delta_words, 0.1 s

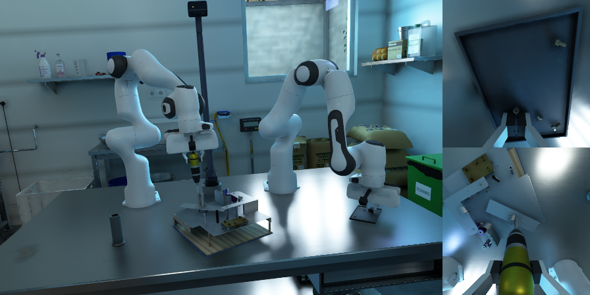R -124 293 1234, 4 100 -5, -99 4 -10, 35. L 585 557 1256, -1 100 0, -71 0 70, 3. Camera 572, -1 20 98, 100 6 0

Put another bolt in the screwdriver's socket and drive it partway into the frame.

R down 3 tipaway 0 close 10 L open 3
